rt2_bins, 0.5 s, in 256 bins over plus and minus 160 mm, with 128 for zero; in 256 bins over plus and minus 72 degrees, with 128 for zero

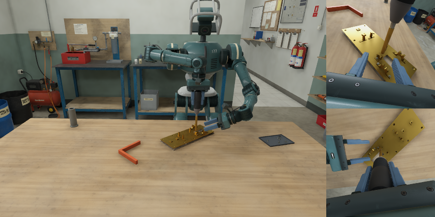R 516 -97 963, 1 1 -100, 5 -100 -1, 37. L 535 -42 833, -18 -88 -44, -98 20 0, 56. Base. Camera 1585 -283 1347, -93 1 -37, 0 100 0

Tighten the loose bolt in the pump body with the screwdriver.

0 142 138 125 126 131 129 192 128 128 128 128 128 128 125 128 128 128
